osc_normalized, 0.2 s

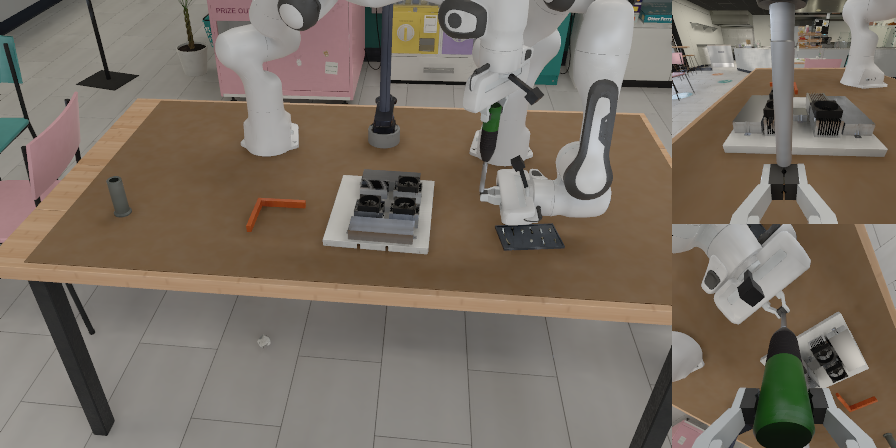R 450 270 326, 0 0 -100, 79 -61 0, 37. L 449 278 103, -1 -100 0, -100 1 0, 1. Camera 1746 107 939, -80 -12 -59, -13 99 -3

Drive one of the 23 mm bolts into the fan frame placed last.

[0.000, 0.000, -0.005, 0.001, -0.002, 0.219, 0.32, 0.000, 0.000, 0.000, 0.000, 0.000, 0.000, 0.91]
